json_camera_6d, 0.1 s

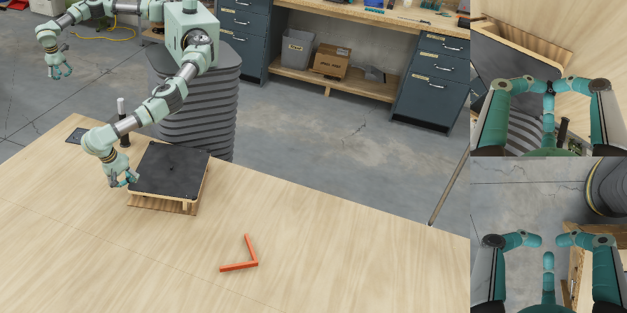R -855 -396 2087, 0 67 75, 59 60 -54, 24, tips 0 -20 133, 18 10 133, -17 10 132. L -383 87 1534, 25 58 78, -73 64 -24, 11, tips 0 15 132, 10 -5 133, -12 -7 132. Base. Camera 1162, 8 -79 -61
{"right": {"position": [-0.855, -0.396, 2.087], "rotation": [0.807, -0.439, 0.395, 0.590, 0.603, -0.536], "gripper": 0.024, "thumb": [0.000, -0.020, 0.133], "index": [0.018, 0.010, 0.133], "middle": [-0.017, 0.010, 0.132]}, "left": {"position": [-0.383, 0.087, 1.534], "rotation": [0.634, 0.508, -0.583, -0.731, 0.640, -0.238], "gripper": 0.011, "thumb": [0.000, 0.015, 0.132], "index": [0.010, -0.005, 0.133], "middle": [-0.012, -0.007, 0.132]}, "base": [0.000, 0.000, 0.000]}

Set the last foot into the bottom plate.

{"right": {"position": [-0.855, -0.396, 2.087], "rotation": [0.807, -0.440, 0.394, 0.591, 0.602, -0.537], "gripper": 0.024, "thumb": [0.000, -0.020, 0.133], "index": [0.018, 0.010, 0.133], "middle": [-0.018, 0.010, 0.133]}, "left": {"position": [-0.383, 0.087, 1.534], "rotation": [0.634, 0.508, -0.583, -0.731, 0.640, -0.238], "gripper": 0.000, "thumb": [0.000, 0.012, 0.131], "index": [0.005, -0.001, 0.128], "middle": [-0.005, -0.002, 0.126]}, "base": [0.000, 0.000, -0.001]}
